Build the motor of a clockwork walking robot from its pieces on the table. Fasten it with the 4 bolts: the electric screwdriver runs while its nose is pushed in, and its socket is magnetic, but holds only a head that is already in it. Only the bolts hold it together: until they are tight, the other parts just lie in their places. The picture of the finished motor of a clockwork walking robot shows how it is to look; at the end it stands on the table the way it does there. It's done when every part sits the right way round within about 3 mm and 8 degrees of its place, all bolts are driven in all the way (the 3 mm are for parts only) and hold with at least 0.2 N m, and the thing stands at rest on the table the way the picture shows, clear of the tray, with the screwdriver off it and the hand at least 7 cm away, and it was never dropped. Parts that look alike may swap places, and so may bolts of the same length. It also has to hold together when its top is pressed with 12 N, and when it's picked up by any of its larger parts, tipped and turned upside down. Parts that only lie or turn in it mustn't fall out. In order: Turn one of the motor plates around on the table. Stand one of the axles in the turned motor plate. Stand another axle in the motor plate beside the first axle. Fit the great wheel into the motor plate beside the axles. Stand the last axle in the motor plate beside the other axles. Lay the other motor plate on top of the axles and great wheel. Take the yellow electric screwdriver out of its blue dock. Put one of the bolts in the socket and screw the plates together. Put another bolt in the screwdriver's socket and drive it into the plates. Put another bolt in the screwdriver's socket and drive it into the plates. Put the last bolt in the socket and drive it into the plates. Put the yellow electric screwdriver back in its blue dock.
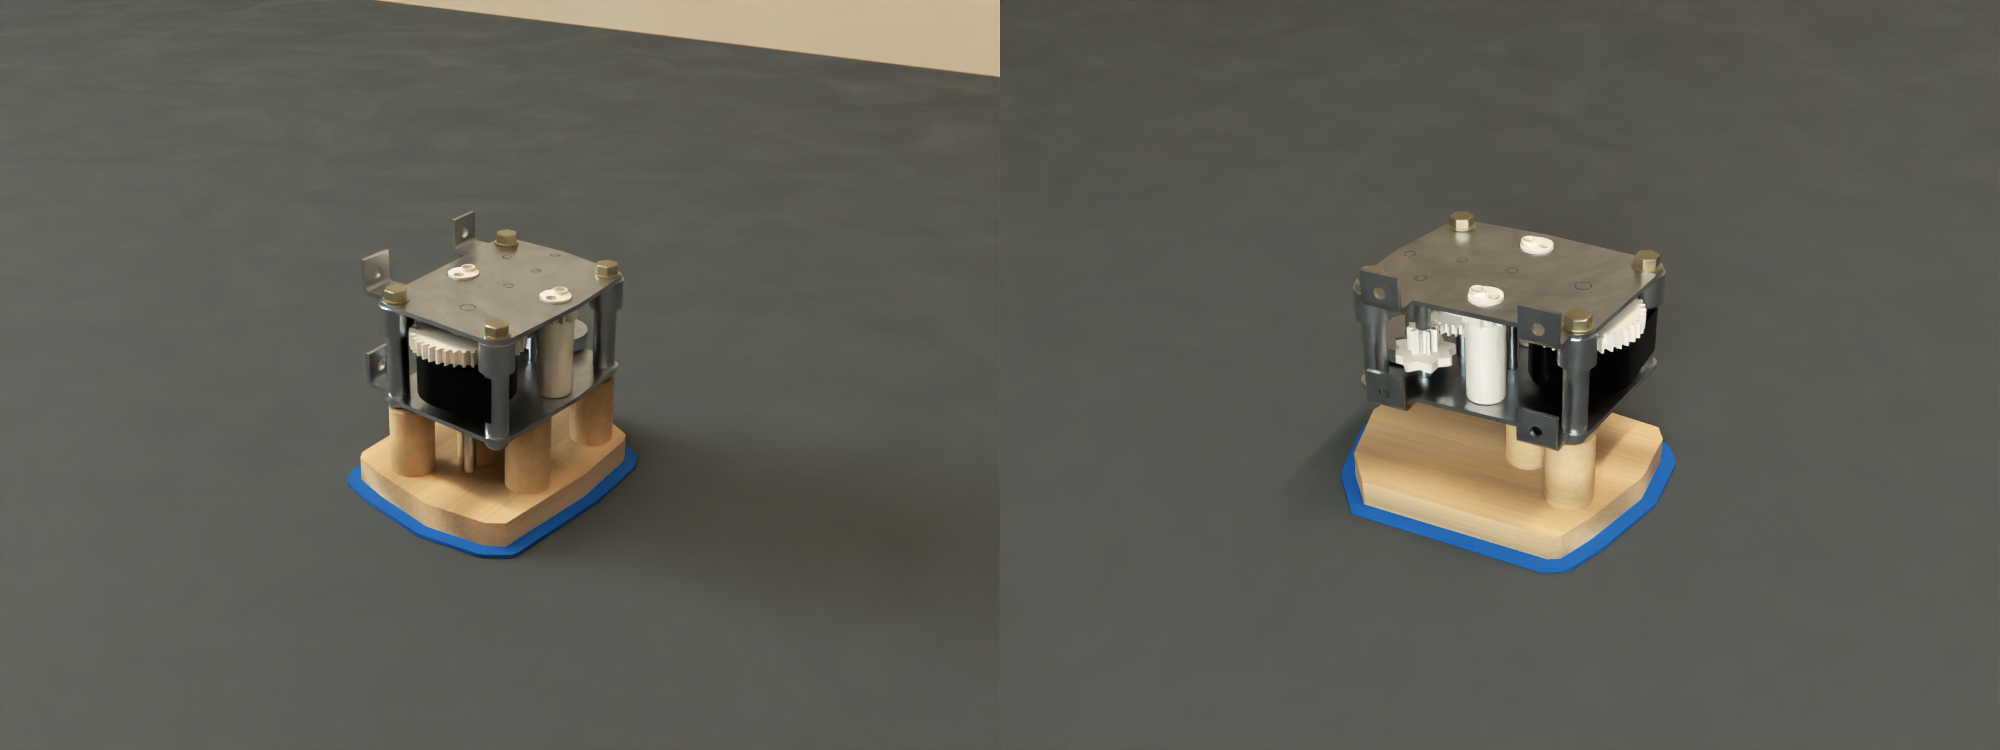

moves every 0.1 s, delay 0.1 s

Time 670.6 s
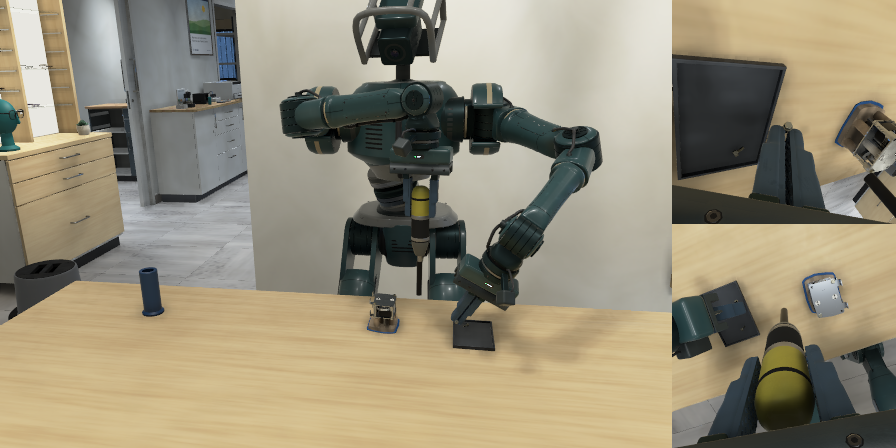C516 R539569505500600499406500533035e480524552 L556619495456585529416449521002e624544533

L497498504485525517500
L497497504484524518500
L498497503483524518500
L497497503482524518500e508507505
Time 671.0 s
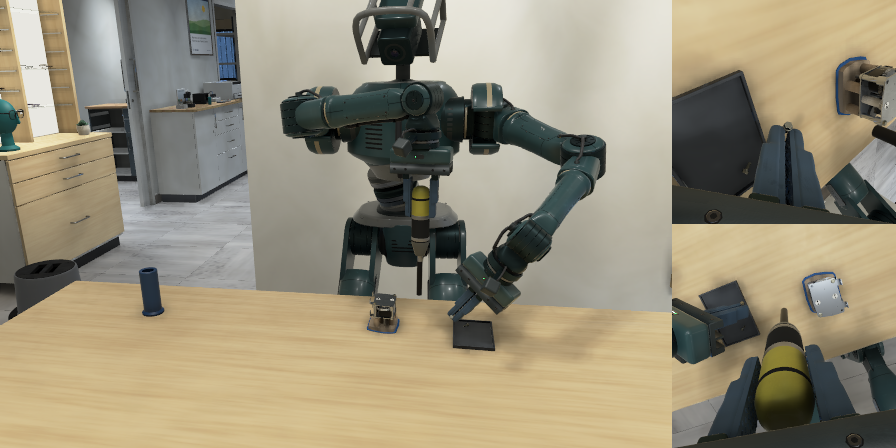C516 R539569505500600499406500533035e481524552 L554618496445578530451441564002e629550536

L497497503481523517500
L497497503481522517500
L498497503481522517500
L498498503480521517500
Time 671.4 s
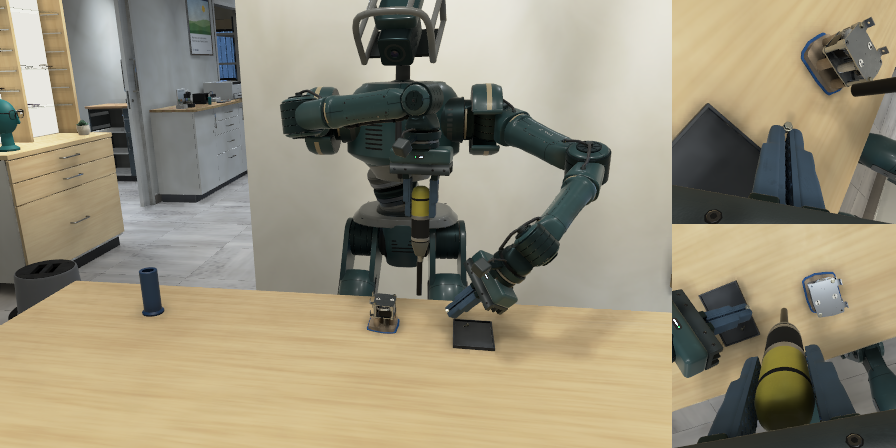C516 R539569505500600499406500533035e481524552 L553616497437572529486452587002e632553537

L497497503479520517500
L496497503479518516500
L494497504481516515500
L490498505485512511500
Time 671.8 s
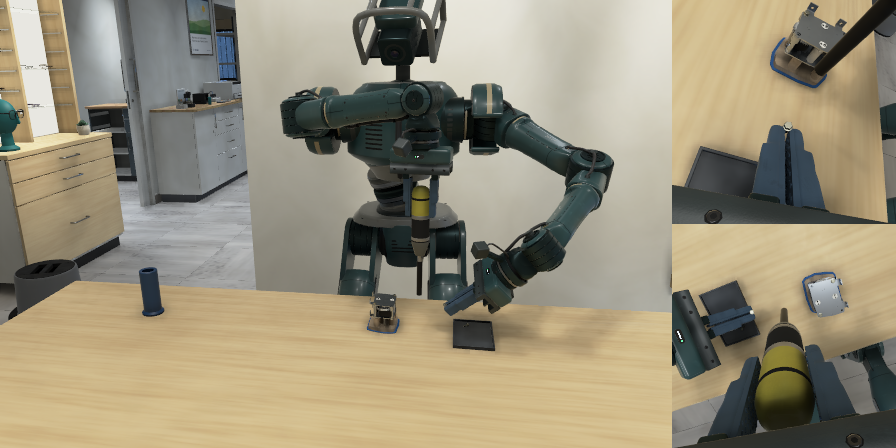C516 R539569505500600499406500533035e481524552 L551615499428563529525485596002e634559541

L485499507490508508500
L481499508494505504500
L480499508
L484499506
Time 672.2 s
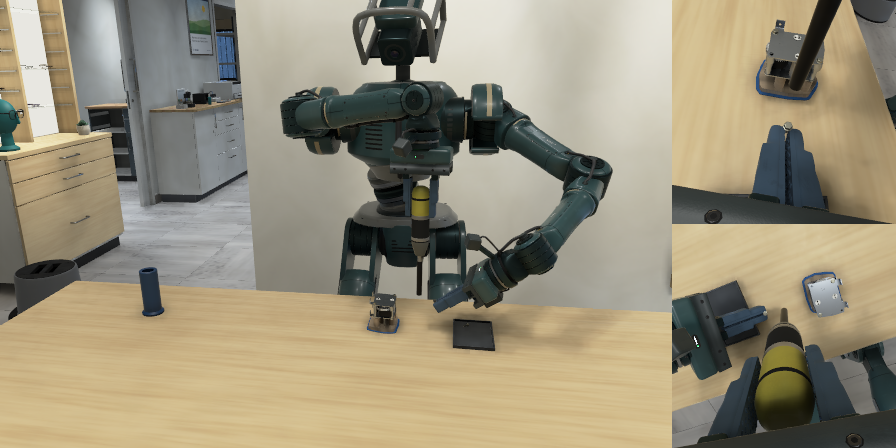C516 R539569505500600499406500533035e481524552 L544614502425559529536501593002e633561541

L489500504
L495500502500500501500
hold
hold
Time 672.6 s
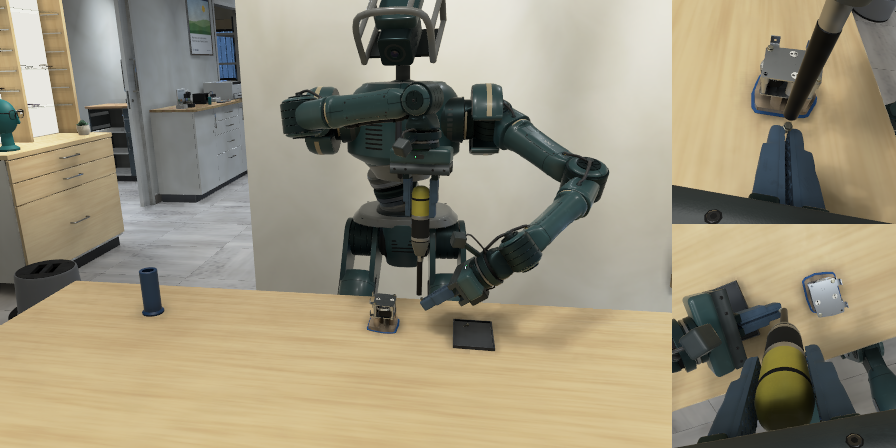C516 R539569505500600499406500533035e481524552 L540614504424559529536501593002e632562541

hold
hold
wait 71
R501499500
R503502500500501500500
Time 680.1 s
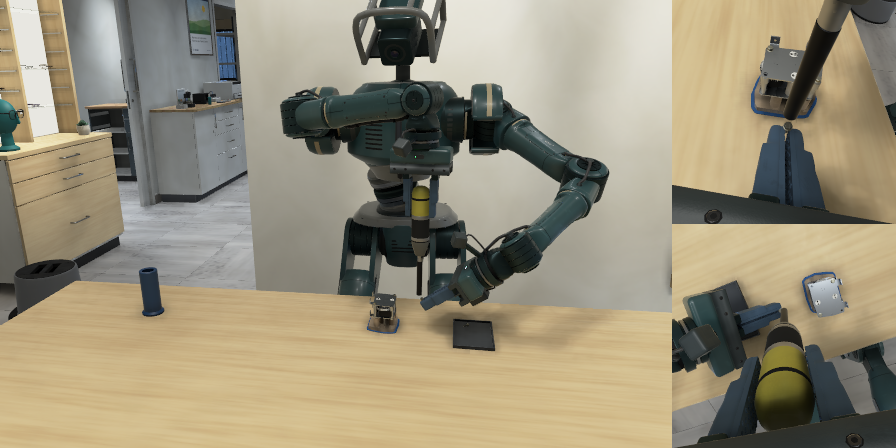C516 R539569505500600499406500533035e481524552 L541614504424558529536501593002e632562541

R504504499500502500500
R503504499 L500499500
R502503500500501500500
R501503501
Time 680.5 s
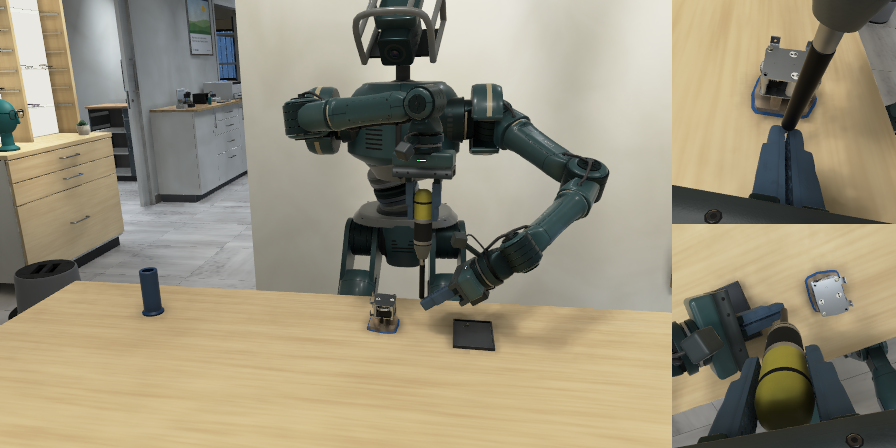C516 R540570505500600500406500535035e482525551 L541614504424559529536501593002e632562541

R500502500500499500500
R500501500500494500500
R500500500500491500500 L500498500500500500500
hold
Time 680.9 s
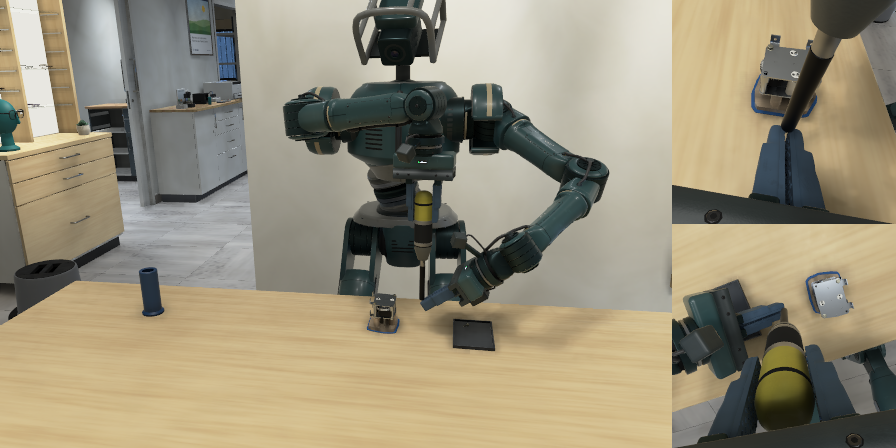C516 R540571505500600500405500530035e482526551 L541614504424559529536501593002e632561541

R500500500500500500500
R500501500500506500500
R500500500500510500500
R500500501500512500500
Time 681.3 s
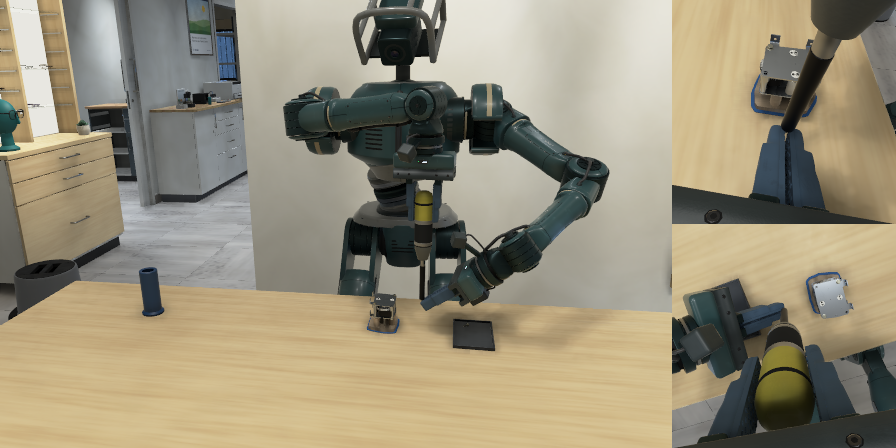C516 R540571505500600500406500533035e482526551 L541614504425559529536501593002e632561541

R499500501500511500500
R499500501500506500500
R500500500500500500500
R501500500500494500500
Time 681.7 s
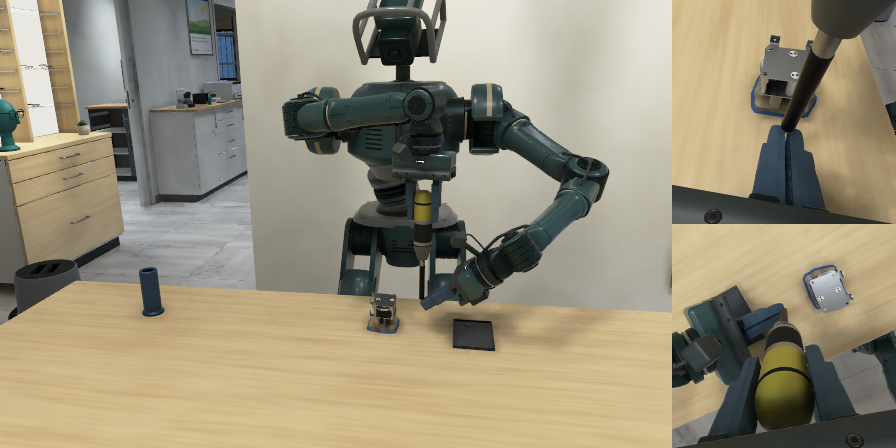C516 R540571505500600499410500544035e482525551 L541614504425559529536501593002e632561540

R501500500500492500500 L500499500
R500500500500494500500
hold
hold
